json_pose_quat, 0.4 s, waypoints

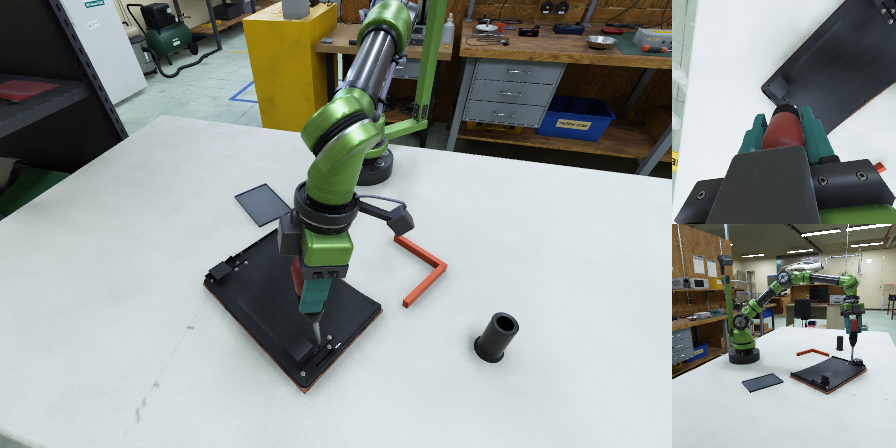R 432 -362 184, -4 -23 -97, -97 26 -3, 41. Camera 678 -441 542, -65 33 -69, 47 88 -2
{"arm": {"position": [0.432, -0.362, 0.184], "rotation": [0.083, 0.603, -0.789, 0.080], "gripper": 0.041}}

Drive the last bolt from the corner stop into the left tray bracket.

{"arm": {"position": [0.433, -0.360, 0.172], "rotation": [0.089, 0.603, -0.788, 0.081], "gripper": 0.031}}
